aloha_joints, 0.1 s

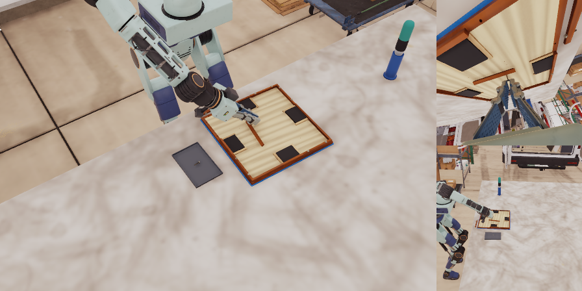R joints 70 68 52 112 -10 31 -100, 471 -16 49, 19 68 -70, -96 28 0, 6. Torso joints 344. Base. Camera 1214 -636 1099, -53 34 -78, 56 83 -1
[1.226, 1.182, 0.914, 1.960, -0.176, 0.549, -1.747, 0.04, 0.344, 0.000, 0.000, 0.000]

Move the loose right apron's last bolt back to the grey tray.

[1.223, 1.175, 0.916, 1.965, -0.173, 0.546, -1.742, 0.00, 0.344, 0.000, 0.000, 0.000]
